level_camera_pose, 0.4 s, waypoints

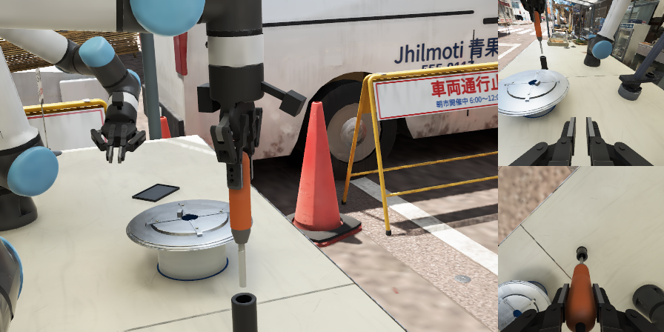R -23 259 820, -1 100 0, -37 0 -93, 32. L -317 369 1316, 5 42 -91, -99 -9 -10, 14. Camera 557, -1 30 95, 100 4 0
R494565455499600500463500407032 L421592579505542409401491490014

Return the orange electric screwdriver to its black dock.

R494566454499600500463500407022
